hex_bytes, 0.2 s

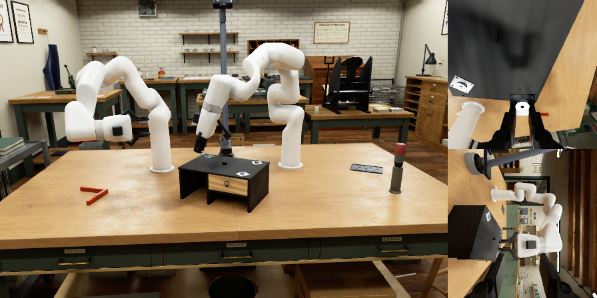R -321 287 1349, 96 0 30, 0 -100 0, 52. L -99 361 1325, -33 94 7, -28 -3 -96, 19. Camera 585, 0 27 96, 100 1 0

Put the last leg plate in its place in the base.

83180B7BD8007FF8006BB72B8718C87DDA04586FF3
